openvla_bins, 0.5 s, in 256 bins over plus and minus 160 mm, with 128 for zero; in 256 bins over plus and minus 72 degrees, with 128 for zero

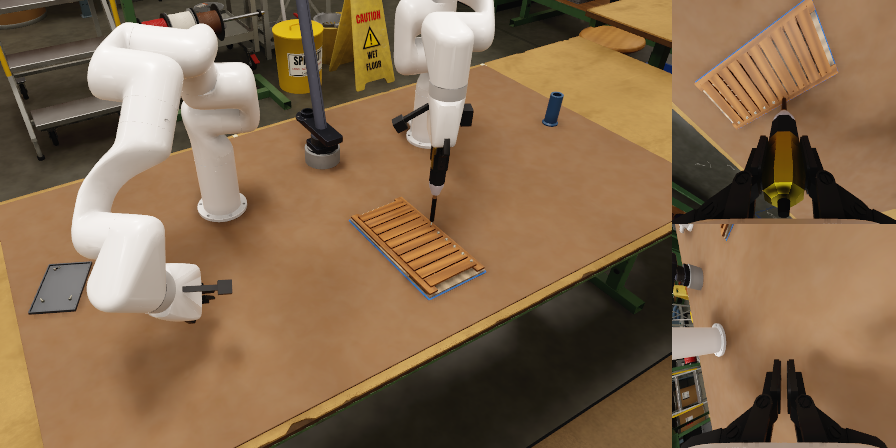R -258 136 1099, 29 16 94, 8 98 -19, 6. L 227 -149 1249, 1 77 64, -2 -64 77, 33. Camera 900, -1 -77 -64

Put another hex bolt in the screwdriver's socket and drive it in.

38 123 137 115 137 185 23 128 129 128 128 128 128 0
